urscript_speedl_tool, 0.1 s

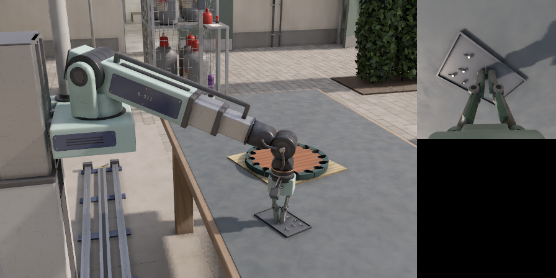R 205 709 1178, -1 100 -2, -95 0 31, 6. Base. Camera 728, 0 37 93, 100 1 0

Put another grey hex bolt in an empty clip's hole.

speedl(in_tool([0.001, 0.000, -0.052, 0.00, 0.00, 0.00]), a=5)
rq_move(254)
set_base([0.000, 0.000, 0.00])
